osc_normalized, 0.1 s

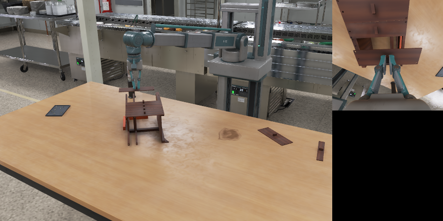R 942 -132 224, -1 0 -100, 62 -78 0, 7. Base. Camera 2147 845 763, -76 -51 -40, -55 84 -3

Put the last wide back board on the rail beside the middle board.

[-0.003, 0.018, -0.050, 0.000, 0.000, 0.000, 1.00, 0.000, 0.000, 0.000]
